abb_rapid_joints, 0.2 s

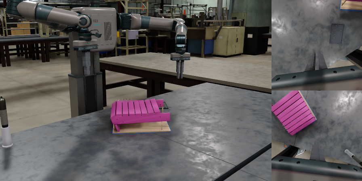R joints 116 64 -122 118 -84 78 40, 508 -380 313, 0 0 -100, 18 -98 0, 0. L joints 81 65 -99 116 79 -76 23, 505 378 181, 0 0 -100, -48 -88 0, 12. Torso joints 807. Base. Camera 1766 -1172 582, -72 65 -24, 67 74 -1
T_ROB_R: MoveAbsJ [116.4,64.2,-122.1,118.2,-83.9,77.6,39.8], vmax, fine, tool0;
T_ROB_R: g_MoveTo 0.0;
T_ROB_L: MoveAbsJ [81.3,65.4,-99.0,115.7,79.2,-76.2,23.3], vmax, fine, tool0;
T_ROB_L: g_MoveTo 12.1;
Set_torso [807.0];
Set_base [0.0,0.0,0.0];

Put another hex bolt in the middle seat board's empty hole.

T_ROB_R: MoveAbsJ [115.2,63.5,-121.5,117.9,-83.0,75.8,37.8], vmax, fine, tool0;
T_ROB_R: g_MoveTo 0.4;
Set_base [0.0,-0.1,0.0];
